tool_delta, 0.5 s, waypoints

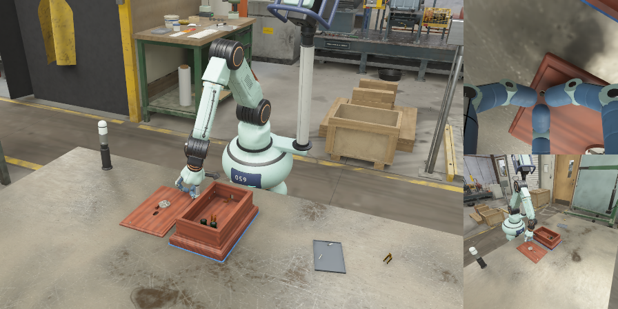R -153 889 1415, -17 94 30, -51 17 -84, 10, tips 0 -13 132, 11 7 132, -11 7 132. Base. Camera 907, 1 45 89, 100 -2 0

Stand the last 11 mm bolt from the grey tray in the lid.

R499500497500500500511t500495501i506503500m495502501 B500500500
